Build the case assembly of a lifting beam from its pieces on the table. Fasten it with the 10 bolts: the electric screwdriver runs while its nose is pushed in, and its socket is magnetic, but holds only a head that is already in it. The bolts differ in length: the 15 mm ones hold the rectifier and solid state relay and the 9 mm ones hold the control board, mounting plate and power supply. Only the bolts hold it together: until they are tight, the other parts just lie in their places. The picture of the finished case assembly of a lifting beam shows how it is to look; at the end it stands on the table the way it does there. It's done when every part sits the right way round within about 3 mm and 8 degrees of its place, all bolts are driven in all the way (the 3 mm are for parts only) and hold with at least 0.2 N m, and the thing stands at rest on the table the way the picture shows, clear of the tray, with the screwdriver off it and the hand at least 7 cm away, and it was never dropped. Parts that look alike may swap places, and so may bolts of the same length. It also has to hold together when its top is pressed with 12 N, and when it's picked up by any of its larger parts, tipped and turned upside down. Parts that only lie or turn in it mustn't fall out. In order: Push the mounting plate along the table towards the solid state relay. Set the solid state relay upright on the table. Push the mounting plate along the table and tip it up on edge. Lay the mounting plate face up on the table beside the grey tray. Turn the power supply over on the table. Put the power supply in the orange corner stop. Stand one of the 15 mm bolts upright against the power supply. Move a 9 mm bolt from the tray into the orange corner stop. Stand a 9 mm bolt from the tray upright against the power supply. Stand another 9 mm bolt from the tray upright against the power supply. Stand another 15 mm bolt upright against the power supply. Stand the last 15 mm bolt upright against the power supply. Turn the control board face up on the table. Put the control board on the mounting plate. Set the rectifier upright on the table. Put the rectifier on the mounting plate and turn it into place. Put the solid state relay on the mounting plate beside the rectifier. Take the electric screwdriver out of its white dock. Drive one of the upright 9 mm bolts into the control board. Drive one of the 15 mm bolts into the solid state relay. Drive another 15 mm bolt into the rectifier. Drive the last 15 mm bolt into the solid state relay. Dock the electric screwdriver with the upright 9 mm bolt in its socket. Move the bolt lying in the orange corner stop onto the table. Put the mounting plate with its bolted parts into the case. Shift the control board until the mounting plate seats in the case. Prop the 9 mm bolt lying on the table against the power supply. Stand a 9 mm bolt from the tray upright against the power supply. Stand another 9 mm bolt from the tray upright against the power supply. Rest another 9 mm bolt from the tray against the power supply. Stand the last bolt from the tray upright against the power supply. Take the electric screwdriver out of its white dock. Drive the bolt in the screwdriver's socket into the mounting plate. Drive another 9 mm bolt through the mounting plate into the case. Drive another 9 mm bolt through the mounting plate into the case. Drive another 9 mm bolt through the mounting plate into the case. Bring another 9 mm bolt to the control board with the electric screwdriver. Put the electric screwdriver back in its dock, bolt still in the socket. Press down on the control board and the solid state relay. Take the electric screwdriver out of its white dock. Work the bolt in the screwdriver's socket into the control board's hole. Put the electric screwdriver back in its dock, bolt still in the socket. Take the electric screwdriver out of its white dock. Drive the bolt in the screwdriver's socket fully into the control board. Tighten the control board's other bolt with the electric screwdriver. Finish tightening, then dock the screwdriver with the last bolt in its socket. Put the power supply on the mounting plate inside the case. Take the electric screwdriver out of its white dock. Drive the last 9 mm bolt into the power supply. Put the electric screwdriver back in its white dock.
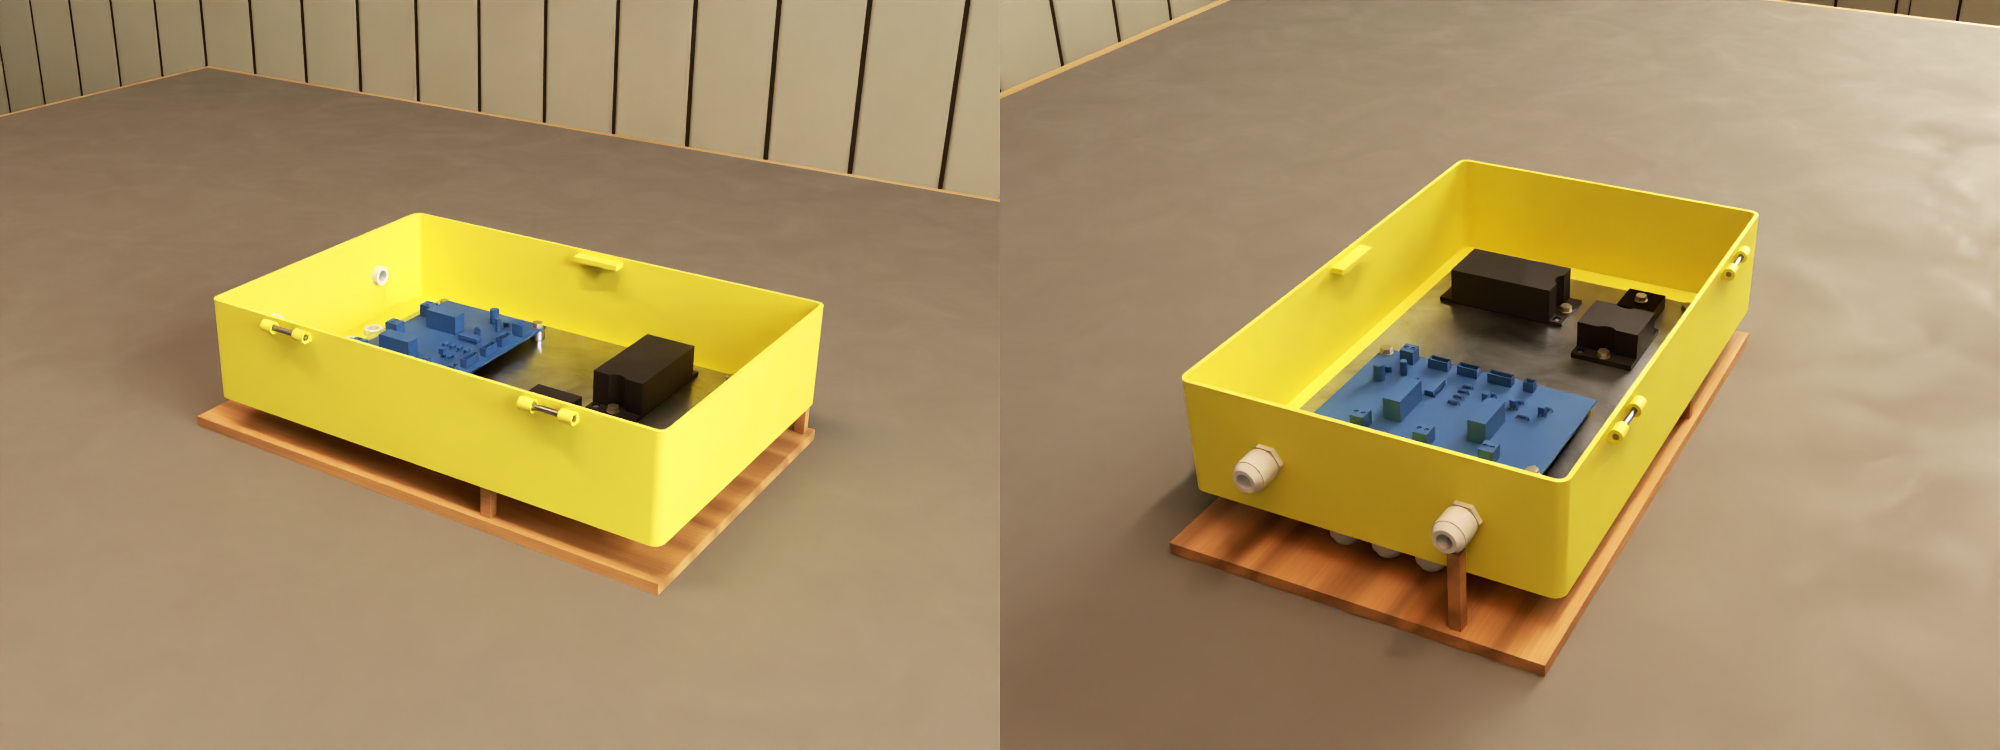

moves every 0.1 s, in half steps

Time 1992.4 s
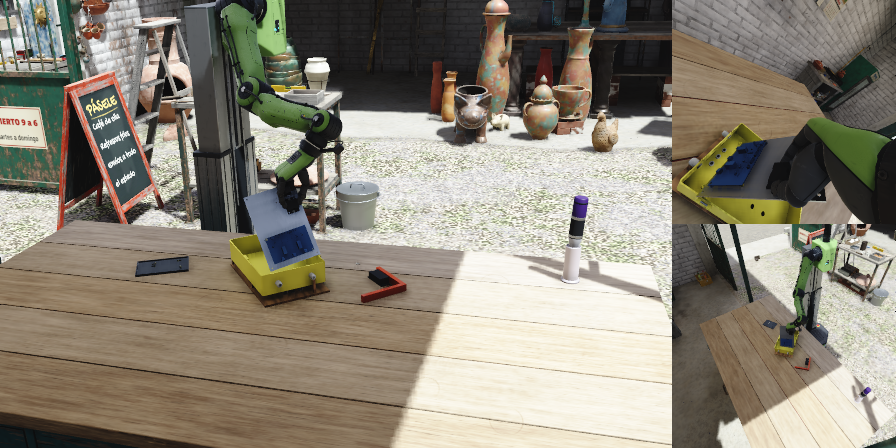C521 R467650681495599511410500456014t515527623i515567626m507545563r490543556e441589740

R498494477488520494500
R498494477487518495500
R498494486490512498500
hold
